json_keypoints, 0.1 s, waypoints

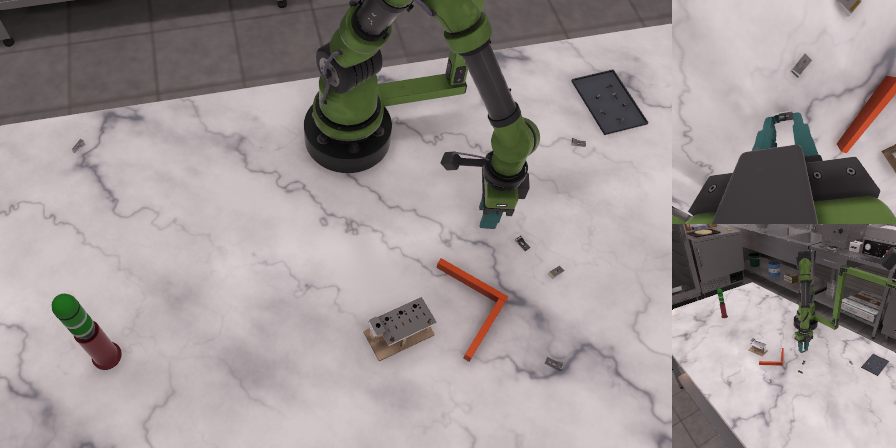R 244 205 39, 0 0 -100, 96 -28 0, 27. Camera 816 -187 1096, -49 10 -86, 20 98 0
{"arm": {"points": [244.4, 204.7, 159.1, 221.8, 211.4, 39.1, 266.7, 198.5, 39.0]}}

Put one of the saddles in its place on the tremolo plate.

{"arm": {"points": [267.0, 176.2, 181.0, 258.8, 181.9, 61.0, 275.1, 170.2, 61.0]}}
